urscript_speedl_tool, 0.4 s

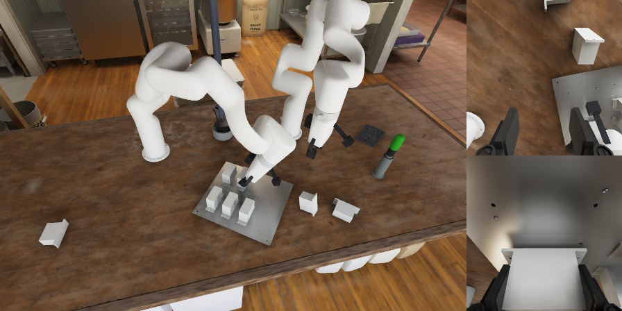R 56 806 677, -43 88 19, -42 0 -91, 66. L 292 642 670, 0 100 0, -60 0 -80, 55. Camera 1624, 0 71 70, 100 0 0

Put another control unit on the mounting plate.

speedl(in_tool([0.008, 0.000, 0.013, 0.00, 0.00, 0.00]), a=5) # right
rq_move(94) # right
speedl(in_tool([0.000, 0.000, 0.000, 0.00, 0.00, 0.00]), a=5) # left
rq_move(99) # left
